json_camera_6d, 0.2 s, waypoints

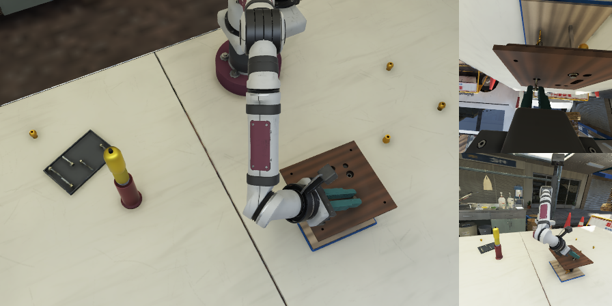R 242 89 953, 77 1 64, -37 -81 45, 11. Camera 1005, 0 -49 -87
{"arm": {"position": [0.242, 0.089, 0.953], "rotation": [-0.526, 0.585, 0.618, -0.372, -0.811, 0.451], "gripper": 0.011}}

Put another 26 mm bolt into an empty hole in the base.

{"arm": {"position": [0.242, 0.090, 0.955], "rotation": [-0.526, 0.585, 0.618, -0.371, -0.811, 0.452], "gripper": 0.000}}
